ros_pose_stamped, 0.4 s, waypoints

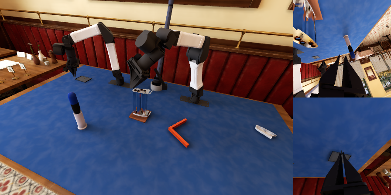R 239 -576 101, -15 -22 -96, 54 -83 11, 6. L 432 -1 250, 23 -66 -72, 92 -10 39, 14. Camera 900 226 560, -77 -26 -58, -35 94 4
right_pose: {position: {x: 0.2391, y: -0.5765, z: 0.1010}, orientation: {x: 0.952, y: 0.275, z: -0.102, w: 0.087}}
right_gripper: {position: 0.0061}
left_pose: {position: {x: 0.4319, y: -0.0012, z: 0.2496}, orientation: {x: 0.732, y: 0.568, z: -0.118, w: 0.357}}
left_gripper: {position: 0.0144}

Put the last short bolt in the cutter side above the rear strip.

right_pose: {position: {x: 0.2763, y: -0.5051, z: 0.1327}, orientation: {x: 0.864, y: 0.468, z: -0.104, w: 0.156}}
right_gripper: {position: 0.0027}
left_pose: {position: {x: 0.4322, y: -0.0006, z: 0.2505}, orientation: {x: 0.732, y: 0.568, z: -0.117, w: 0.358}}
left_gripper: {position: 0.0140}
